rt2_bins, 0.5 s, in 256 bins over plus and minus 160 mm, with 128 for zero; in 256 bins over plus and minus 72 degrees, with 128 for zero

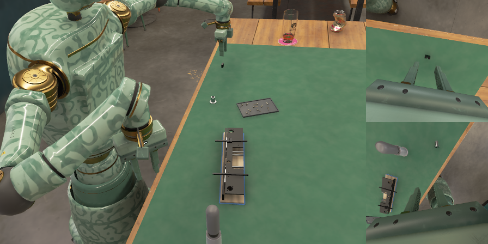R 402 -331 262, 0 0 -100, -74 -67 0, 34. L 403 631 86, 0 -1 -100, 8 100 -1, 40. Base. Camera 691 -845 856, -27 74 -62, 96 27 -9

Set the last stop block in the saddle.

0 128 128 128 128 128 128 176 132 128 101 128 128 128 174 128 128 128
